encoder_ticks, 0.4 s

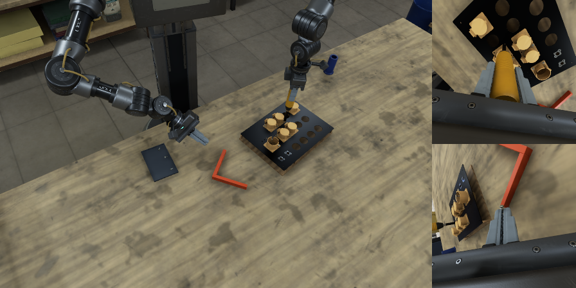R joints 66 33 -105 102 -11 -23 -44, 538 -40 84, 41 65 -64, 11 -73 -67, 2. L joints 108 39 -126 107 -63 6 40, 502 313 188, 0 0 -100, 90 -43 0, 30. Torso joints 772. Base. Camera 1242 -256 1047, -56 21 -80, 31 95 3
2799,2423,856,3211,1921,1791,1547,2,3273,2493,617,3268,1331,2116,2503,30,772,0,0,2048

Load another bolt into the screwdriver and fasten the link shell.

2741,2391,828,3202,2130,1755,1227,0,3267,2493,616,3263,1336,2115,2500,0,772,0,0,2048
